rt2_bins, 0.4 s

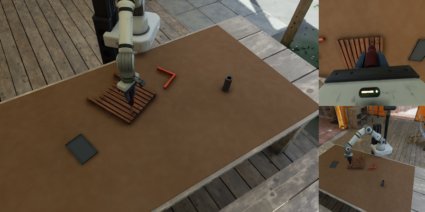R 228 -588 935, 0 1 -100, -30 -95 -1, 34. Base. Camera 571 -1311 1849, -16 60 -78, 96 27 1

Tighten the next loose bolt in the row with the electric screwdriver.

0 135 147 133 98 138 127 255 128 128 128
